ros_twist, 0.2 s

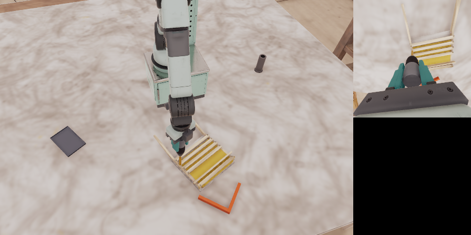R 406 -110 193, -1 0 -100, -38 92 0, 36. Camera 901 -280 1010, -59 19 -78, 30 95 0

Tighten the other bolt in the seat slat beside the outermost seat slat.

twist: {linear: {x: 0.000, y: 0.000, z: 0.000}, angular: {x: 0.00, y: 0.00, z: 0.00}}
gripper: {position: 0.000}
